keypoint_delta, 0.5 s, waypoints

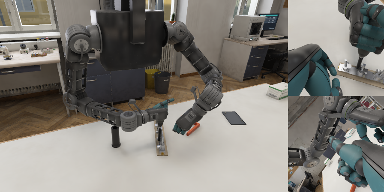R 112 464 808, 40 3 92, 92 -4 -40, 0, tips 64 96 80, 22 33 65, 5 30 59, -11 30 63. L 179 540 703, -4 89 45, 78 -25 58, 1, tips 17 -35 106, 18 -58 108, 6 -43 74, -10 -40 66. Base. Camera 685, 1 46 89, 100 -1 0

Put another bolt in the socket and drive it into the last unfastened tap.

R498488501502500499502500499t499501500i500503497m500505498r499504495 L524506511497499502490500496t500500500i500500500m500500499r500500500
